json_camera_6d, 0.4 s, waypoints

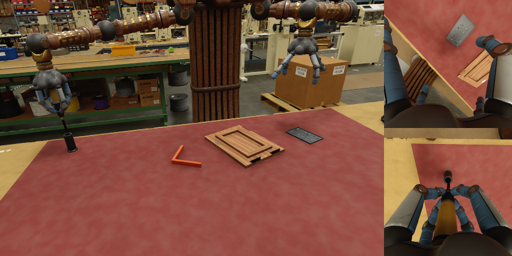R -610 -90 1075, 5 89 44, 82 22 -54, 25, tips 0 -23 179, 23 0 178, 0 22 178, -22 0 179. L 516 -252 1134, 5 89 45, 35 41 -84, 174, tips 0 97 179, 146 0 158, 0 -97 179, -146 0 157. Base. Camera 589, -5 -89 -44
{"right": {"position": [-0.610, -0.090, 1.075], "rotation": [0.575, -0.391, 0.719, 0.817, 0.216, -0.535], "gripper": 0.025, "thumb": [0.000, -0.023, 0.179], "index": [0.023, 0.000, 0.178], "middle": [0.000, 0.022, 0.178], "ring": [-0.022, 0.000, 0.179]}, "left": {"position": [0.516, -0.252, 1.134], "rotation": [0.935, -0.204, 0.290, 0.350, 0.407, -0.844], "gripper": 0.174, "thumb": [0.000, 0.097, 0.179], "index": [0.146, 0.000, 0.158], "middle": [0.000, -0.097, 0.179], "ring": [-0.146, 0.000, 0.157]}, "base": [0.000, 0.000, 0.000]}

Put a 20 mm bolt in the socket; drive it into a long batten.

{"right": {"position": [-0.610, -0.091, 1.075], "rotation": [0.575, -0.391, 0.719, 0.817, 0.216, -0.535], "gripper": 0.010, "thumb": [-0.002, 0.005, 0.161], "index": [-0.013, -0.003, 0.152], "middle": [-0.002, -0.015, 0.151], "ring": [0.016, -0.003, 0.153]}, "left": {"position": [0.528, -0.209, 1.139], "rotation": [0.622, -0.379, 0.685, 0.781, 0.243, -0.575], "gripper": 0.146, "thumb": [0.000, 0.086, 0.179], "index": [0.146, 0.000, 0.158], "middle": [0.000, -0.077, 0.179], "ring": [-0.147, 0.000, 0.157]}, "base": [0.000, 0.000, 0.000]}
